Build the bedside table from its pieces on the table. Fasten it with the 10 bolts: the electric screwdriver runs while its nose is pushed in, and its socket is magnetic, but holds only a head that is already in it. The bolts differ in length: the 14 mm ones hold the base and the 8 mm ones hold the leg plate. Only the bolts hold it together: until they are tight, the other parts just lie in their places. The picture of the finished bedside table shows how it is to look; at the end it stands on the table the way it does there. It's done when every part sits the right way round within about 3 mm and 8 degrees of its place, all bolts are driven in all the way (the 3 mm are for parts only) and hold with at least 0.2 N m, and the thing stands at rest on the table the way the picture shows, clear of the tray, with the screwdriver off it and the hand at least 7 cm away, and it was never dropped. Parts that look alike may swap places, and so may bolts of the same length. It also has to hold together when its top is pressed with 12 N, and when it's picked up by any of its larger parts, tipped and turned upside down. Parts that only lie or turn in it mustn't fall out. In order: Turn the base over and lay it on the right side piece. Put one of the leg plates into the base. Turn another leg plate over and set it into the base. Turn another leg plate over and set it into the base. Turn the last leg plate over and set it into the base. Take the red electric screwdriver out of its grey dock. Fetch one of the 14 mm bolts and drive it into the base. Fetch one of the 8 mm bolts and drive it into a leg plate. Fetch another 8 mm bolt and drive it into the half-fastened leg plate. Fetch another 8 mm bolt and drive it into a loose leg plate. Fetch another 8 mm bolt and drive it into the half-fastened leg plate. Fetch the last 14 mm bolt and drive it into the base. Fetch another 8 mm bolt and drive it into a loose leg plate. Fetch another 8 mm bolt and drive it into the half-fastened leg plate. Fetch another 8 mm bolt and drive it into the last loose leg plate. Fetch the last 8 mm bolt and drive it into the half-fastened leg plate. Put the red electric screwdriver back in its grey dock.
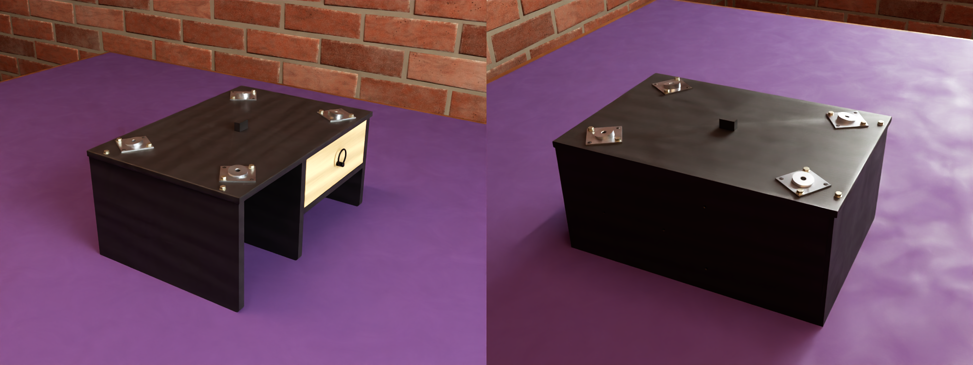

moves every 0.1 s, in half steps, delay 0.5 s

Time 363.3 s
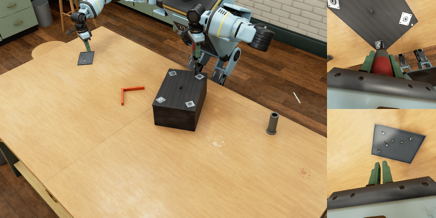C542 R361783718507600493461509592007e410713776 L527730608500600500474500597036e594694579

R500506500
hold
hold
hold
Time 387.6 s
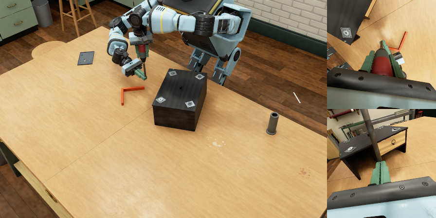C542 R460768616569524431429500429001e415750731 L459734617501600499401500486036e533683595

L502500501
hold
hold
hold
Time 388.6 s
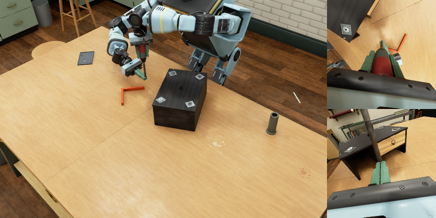C542 R460768616568524431429500430001e415750731 L459734617500600499402500483036e533682595

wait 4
R500500500500500500514
hold
hold
hold
R499500502
R494498506 L500492500
R488498512499500502496 L502482501
R476496525500500507500 L502470501
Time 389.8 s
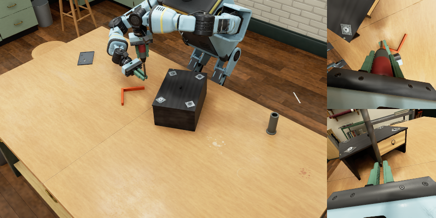C542 R460768616568524431429500430015e415750731 L459734617500600499402500483036e533682595

R460496539502498513500e483472536 L503464499500502500500
R444500555501494522500 L512462500500506500500
R432504564502492532500 L524464498500512500500
R426504570505490535500 L547474495500526500500
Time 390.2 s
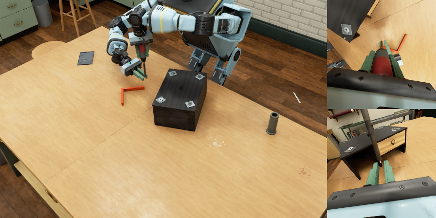C542 R458768617568524431429499430014e414750732 L460733617500600499402500483036e533682596

R425502572504488537500 L568484491500538500500
R423502571504486537500e489456547 L583492489500546500500
R423502568505484538500 L593496488501552498500
R419504570505484538500 L600496487501554498500
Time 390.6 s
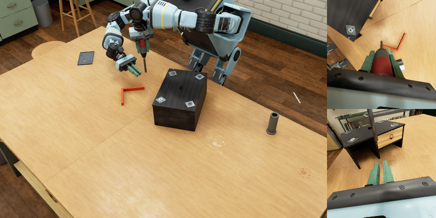C542 R447768629566536434432489427011e410743742 L462725617500600499401500487036e536679596

R416508571506484536500 L602498488501554498500e591512468
R415508573507482535500 L600498487500554500500
R415510573507480535500 L598498488500554500500
R417510569507480535500e499472521 L598498488501554498500
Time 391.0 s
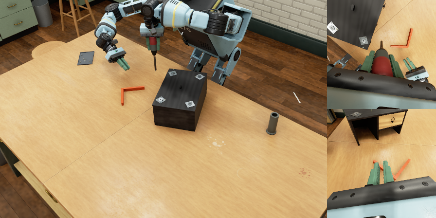C542 R430769644559556441445473421011e408734753 L480723615500600499402500521036e551679587

R421512567510478534500 L598500488499554497500
R420512569511478532500 L595500489501554498500
R419514570512478530500 L595500489501554498500
R419514570512476530500 L591502491500552500500
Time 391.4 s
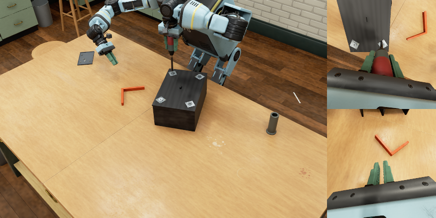C542 R411770660548573451465465413011e407729761 L502723612499600499419500559036e571683581

R421514570512474530500 L581506492500544500500
R423516571515474530500 L558514492501532498500
R421518574516476528500 L534522494501520498500
R421524574517474526500e500488507 L515522498501510498500
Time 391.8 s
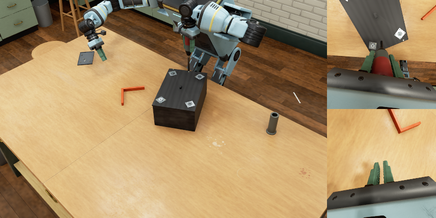C542 R393773676536586464489466407011e408725764 L523723609500600499449500586036e590690579

R422528572517474526500 L504518500e510504503
R421530570518474525500 L502510501
R428536562517476522500
R445544546515480518500 L500500500
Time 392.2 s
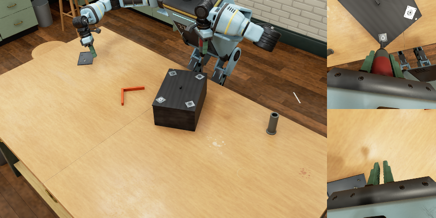C542 R375776692521596479514476404011e408723766 L536726608500600500473500596036e603697580

R461542530511486513500
R481530517505492508500
R496520507
R501510503
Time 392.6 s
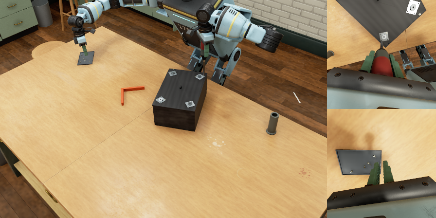C542 R359783707506600495535493407011e408722766 L537729608500600500474500597036e605698581

hold
hold
hold
hold
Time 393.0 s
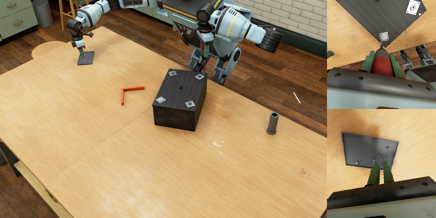C542 R353790712500600500542500409011e408724766 L537729608500600500474500597036e605698581

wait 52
R500502500
R500506500
R500514500 L497500501
R500522500
R500524500 L500502500
R500522500 L500504500
R501518498 L500506500
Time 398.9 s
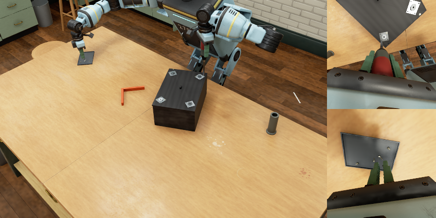C542 R353791712500600500542500409011e408725765 L537729608500600500474500597036e605698581

R501514498 L500506500
R500510500 L500506500
R499506502 L500510500
hold
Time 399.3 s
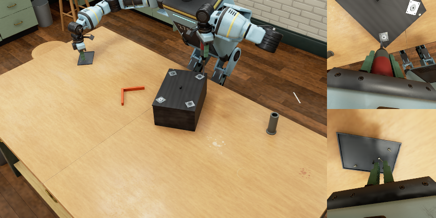C542 R353795712500600500542500409011e408726765 L537730608500600500474500597036e605698581

R500504500 L501508498
L500504500500500500500
hold
R500504500500500500489 L498502499
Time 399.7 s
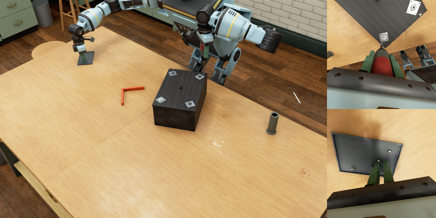C542 R353798712500600500542500409011e408727764 L537731608500600500474500597036e605698581

hold
hold
hold
hold
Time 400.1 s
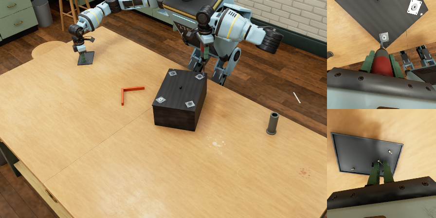C542 R353798712500600499542500409011e408727764 L537732608500600499474501597036e605699581

hold
hold
hold
hold
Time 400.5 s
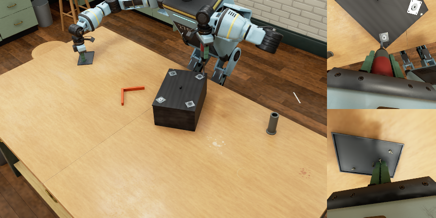C542 R353798712500600500542500409002e408727764 L537732608500600500474500597036e605699581

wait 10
R501502498
R501498498 L498504499
R502488497 L498506499
R508472491498504496500 L501508498
R521462480495508492500 L501508498
R541462462489514487500 L501508498
R559464447485518482500
R572472438483522478500 L498508499
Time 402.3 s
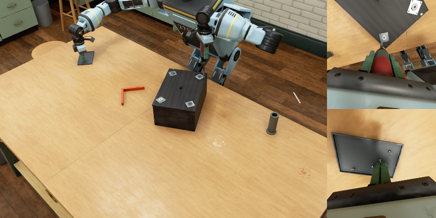C542 R354797712500600499542500409002e408727764 L537732608501600500474500597036e605699581

R576480431482524475500
R576488427483524474500e499502495
R576492427484524472500
R578494428484524472500 L500506500
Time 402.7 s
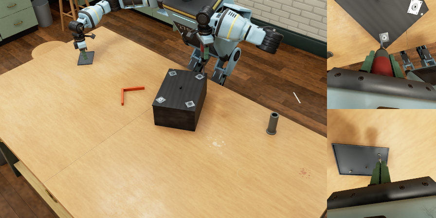C542 R362789704508599492532489406002e408725766 L537732608500600500474500597036e605699581

R581494427485524470500
R581496427486522469500
R581496427488522470500
R581496430488522470500e501514487
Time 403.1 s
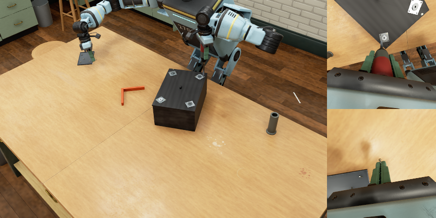C542 R379786688524594477511473404002e408726765 L537733608500600500474500597036e605699581

R580496431489520468500 L500508500
R580498431489520468500
R579500430490518466500
R578498428491516464500 L501506498
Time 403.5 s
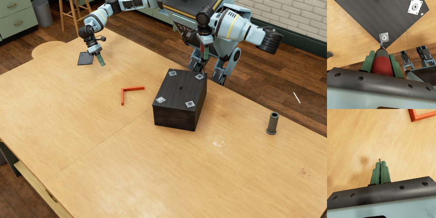C542 R397784672539584462487464408002e408730763 L537733608500600499474501597036e605699581

R576498427493516465500
R576496427493516465500e505530464
R576494427493514465500 L500508500
R578494428494514464500
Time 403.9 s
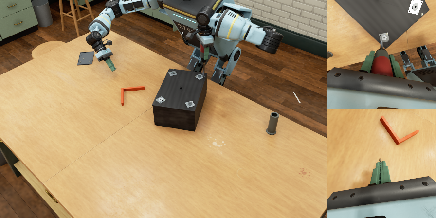C542 R415784657551569449464463414002e408735758 L537733608500600499474501597036e605699581

R579492430495512462500
R576488431495510462500
R572480433495510462500
R570472437496508463500e523534453
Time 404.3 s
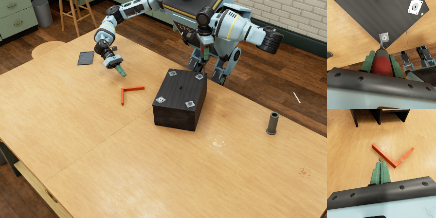C542 R432783641561551439446471421002e410743749 L537733608500600500474500597036e606699581

R564464443496506467500 L500504500
R549460457496504475500 L500502500
R531462472497504482500 L500500500
R514472488499502490500 L500498500
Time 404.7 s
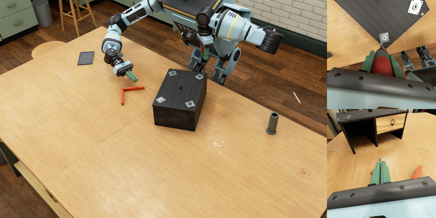C542 R449780626568529433433486427002e414753739 L537733608500600500474500596036e605699581

R504484498 L500498500
hold
hold
R500500500
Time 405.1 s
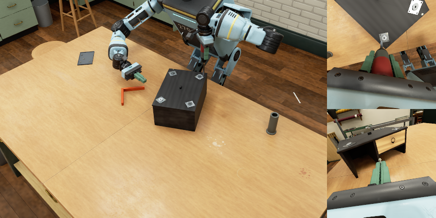C542 R460771616570514430429499430002e418757731 L537733608500600500474500597036e605699581

hold
hold
hold
hold
